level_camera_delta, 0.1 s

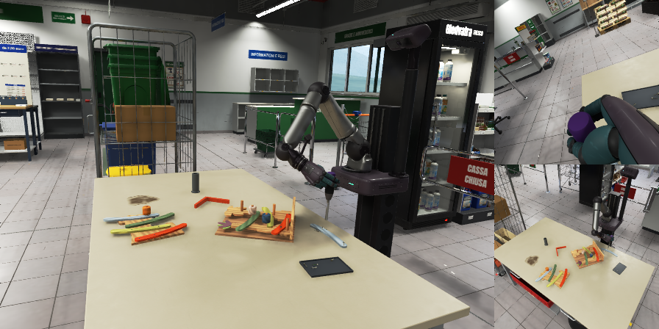R 360 355 1310, 85 51 16, 13 9 -99, 1, tips 16 42 122, 23 56 124, 6 58 124, -10 43 56, -22 42 51. Base. Camera 573, 1 22 98, 100 -3 0

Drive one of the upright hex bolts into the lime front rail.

R498503513494500501499t499506498i499497499m499497498r499499500l500500500
